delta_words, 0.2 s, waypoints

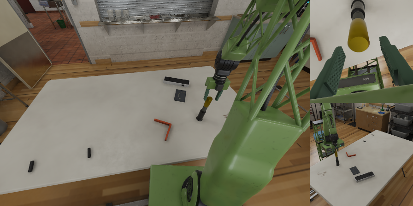R 344 520 500, -2 99 -13, 100 1 -5, 60. Base. Head 2 48. Camera 747, 0 74 67, 100 0 0

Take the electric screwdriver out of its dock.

R right 2 down 27 away 4 tipaway 0 B500500500
